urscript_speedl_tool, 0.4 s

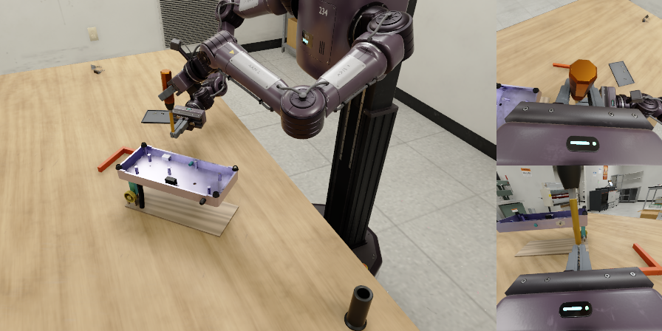R -235 675 1066, -35 11 -93, -94 0 35, 2. L -243 530 1058, -72 64 27, 35 0 94, 29. Base. Camera 782, 0 60 80, 100 0 0

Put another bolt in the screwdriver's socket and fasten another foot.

speedl(in_tool([0.000, 0.000, 0.000, 0.00, 0.00, 0.00]), a=5) # right
rq_move(255) # right
speedl(in_tool([-0.004, 0.000, 0.003, 0.00, 0.00, 0.00]), a=5) # left
rq_move(209) # left
set_base([0.000, 0.000, 0.000])
